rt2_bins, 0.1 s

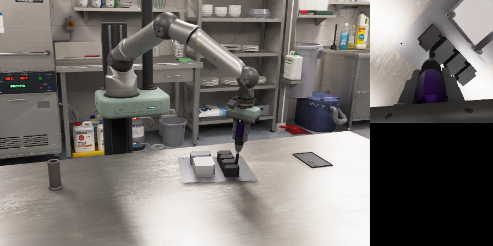R 579 339 149, -7 -3 -100, -79 -61 8, 31. Base. Camera 1755 -285 595, -90 31 -29, 32 95 2

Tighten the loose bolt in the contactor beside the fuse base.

0 128 128 127 127 128 112 207 128 128 128
